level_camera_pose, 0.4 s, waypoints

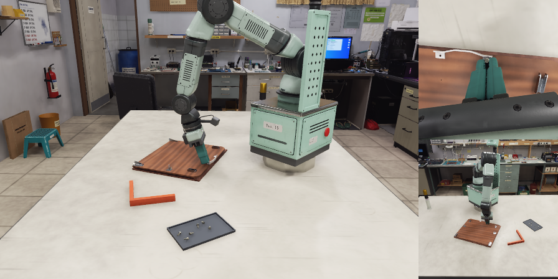R -14 454 1081, 32 95 -4, -10 0 -99, 6. Camera 487, 0 33 94, 100 -1 0
R497613520532595496490500401006

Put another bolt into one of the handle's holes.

R497613520532595496490500401008
